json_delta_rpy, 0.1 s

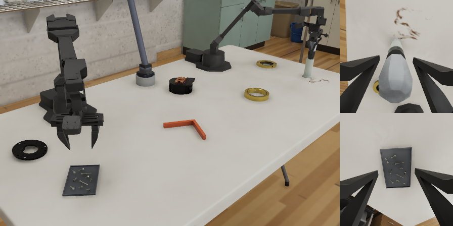R 449 -658 105, 1 -1 -100, 64 77 0, 66. L 521 718 151, -2 0 -100, 25 -97 0, 60. Camera 1310 -1138 703, -63 63 -45, 70 71 2

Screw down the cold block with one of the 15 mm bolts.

{"left": {"position": {"x": 0.0, "y": 0.0, "z": 0.7}}}
